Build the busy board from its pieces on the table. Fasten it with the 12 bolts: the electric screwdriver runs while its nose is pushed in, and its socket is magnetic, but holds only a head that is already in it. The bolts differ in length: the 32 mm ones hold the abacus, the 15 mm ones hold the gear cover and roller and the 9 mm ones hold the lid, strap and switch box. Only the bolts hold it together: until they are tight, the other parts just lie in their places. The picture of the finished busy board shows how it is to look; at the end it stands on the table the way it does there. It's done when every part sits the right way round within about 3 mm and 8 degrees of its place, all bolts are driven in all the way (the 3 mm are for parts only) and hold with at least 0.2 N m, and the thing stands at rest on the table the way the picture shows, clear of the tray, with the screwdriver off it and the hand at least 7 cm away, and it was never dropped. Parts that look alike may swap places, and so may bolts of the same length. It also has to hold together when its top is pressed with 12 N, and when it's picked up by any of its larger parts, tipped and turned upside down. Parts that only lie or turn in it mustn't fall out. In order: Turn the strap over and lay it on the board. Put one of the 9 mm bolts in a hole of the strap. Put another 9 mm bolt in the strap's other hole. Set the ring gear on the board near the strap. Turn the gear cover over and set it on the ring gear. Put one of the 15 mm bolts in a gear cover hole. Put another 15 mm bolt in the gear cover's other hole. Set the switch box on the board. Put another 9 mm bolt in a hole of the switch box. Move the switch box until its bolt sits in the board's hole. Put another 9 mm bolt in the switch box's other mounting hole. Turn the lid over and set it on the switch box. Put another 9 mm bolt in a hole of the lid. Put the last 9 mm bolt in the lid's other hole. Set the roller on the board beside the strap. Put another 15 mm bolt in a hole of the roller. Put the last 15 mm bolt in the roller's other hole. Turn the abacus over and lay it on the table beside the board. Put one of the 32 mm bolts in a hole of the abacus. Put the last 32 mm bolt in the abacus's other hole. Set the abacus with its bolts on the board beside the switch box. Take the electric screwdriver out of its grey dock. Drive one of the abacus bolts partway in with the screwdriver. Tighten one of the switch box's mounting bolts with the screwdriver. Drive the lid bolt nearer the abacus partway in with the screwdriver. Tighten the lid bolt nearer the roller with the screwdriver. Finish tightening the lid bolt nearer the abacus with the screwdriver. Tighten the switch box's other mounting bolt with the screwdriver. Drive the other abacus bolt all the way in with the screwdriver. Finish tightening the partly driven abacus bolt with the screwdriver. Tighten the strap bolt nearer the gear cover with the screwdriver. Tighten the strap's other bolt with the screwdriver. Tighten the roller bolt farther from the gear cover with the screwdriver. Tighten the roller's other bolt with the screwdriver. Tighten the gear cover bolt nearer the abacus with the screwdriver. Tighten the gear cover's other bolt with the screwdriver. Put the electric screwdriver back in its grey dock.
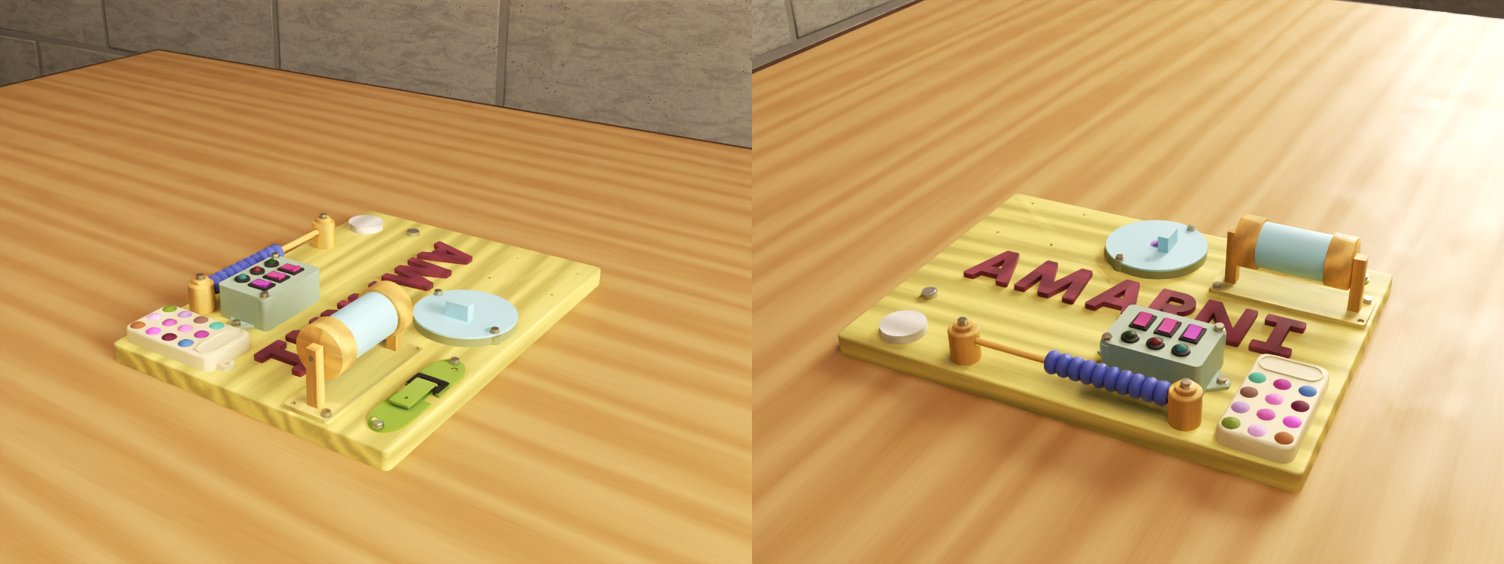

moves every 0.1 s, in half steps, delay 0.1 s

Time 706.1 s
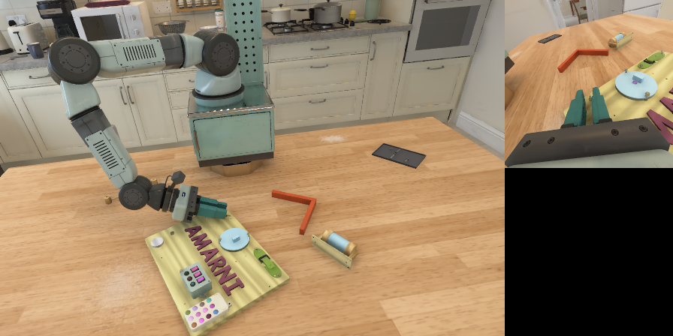C533 R473634411593538505505500400016e395537431

R509506500500502500503
hold
hold
R500500500500500500483
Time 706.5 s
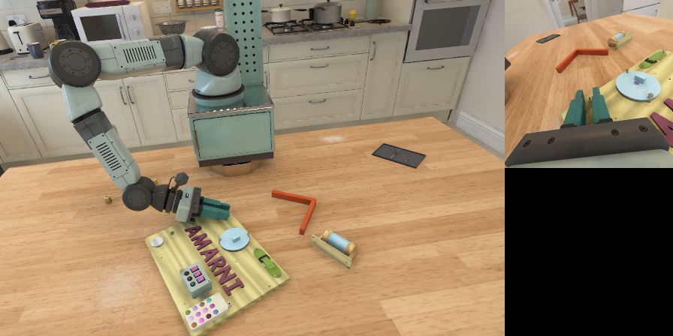C533 R474635411593538504504500400019e395538431

hold
hold
hold
hold
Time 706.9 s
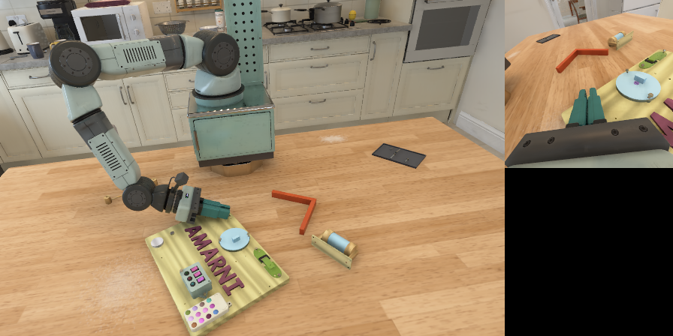C533 R474635411593538504504500400006e395538431

hold
hold
hold
hold
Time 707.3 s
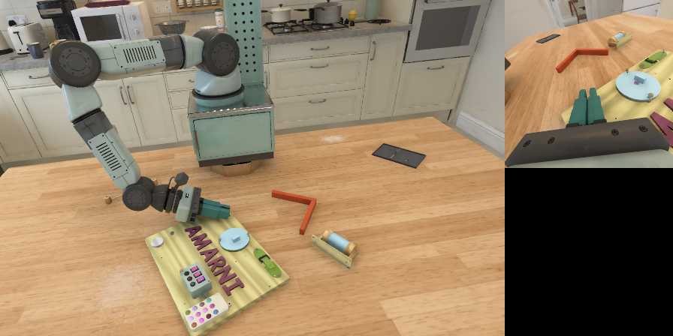C533 R474635411593538504504500400006e395538431

hold
hold
hold
hold
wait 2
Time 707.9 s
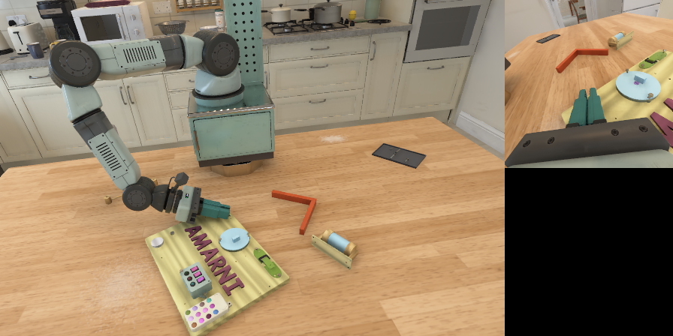C533 R474635411593538504504500400006e395538431

hold
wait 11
R500494500501500502500
R499482498500500504500
R500476487501500511500
